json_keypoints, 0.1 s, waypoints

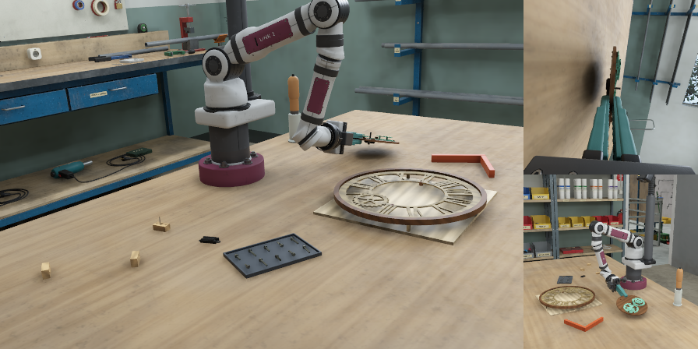R 204 279 63, -5 96 -26, -1 26 97, 4. Camera 939 -892 428, -65 69 -31, 74 67 -6
{"arm": {"points": [210.1, 163.2, 94.3, 204.4, 275.7, 51.1, 204.2, 282.1, 74.6]}}

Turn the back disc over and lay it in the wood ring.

{"arm": {"points": [210.4, 162.5, 127.5, 203.4, 274.5, 82.9, 203.2, 281.4, 108.0]}}
